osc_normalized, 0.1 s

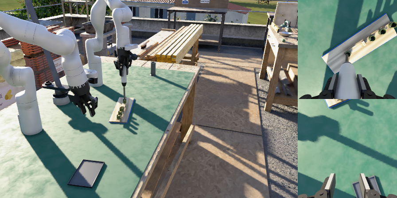R 419 -381 200, 5 25 -97, 98 -18 0, 40. L 386 83 217, 0 -1 -100, -34 -94 1, 32. Camera 958 -1223 702, -28 86 -42, 95 31 1

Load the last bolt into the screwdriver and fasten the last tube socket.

[0.000, 0.000, 0.000, 0.000, 0.000, 0.000, 0.07, -0.002, 0.003, -0.003, 0.000, 0.000, 0.000, 1.00]
